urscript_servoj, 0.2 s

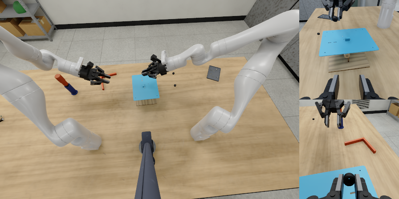R joints -39 57 -75 128 -31 1 102, 417 -26 212, 14 85 -50, 99 -16 0, 16. L joints -33 39 -13 113 -47 73 151, 401 226 194, -10 -88 -47, -99 12 0, 31. Camera -96 -5 807, 47 -4 -88, -8 -100 0
servoj([-0.6866, 1.0005, -1.3155, 2.2414, -0.5430, 0.0166, 1.7814]) # right
rq_move(206) # right
servoj([-0.5805, 0.6859, -0.2232, 1.9807, -0.8139, 1.2673, 2.6338]) # left
rq_move(164) # left

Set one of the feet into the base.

servoj([-0.6288, 0.7269, -1.2008, 2.2213, -0.5900, 0.1790, 1.6842]) # right
rq_move(235) # right
servoj([-0.6107, 0.5553, -0.1650, 2.0760, -0.7266, 1.1933, 2.6263]) # left
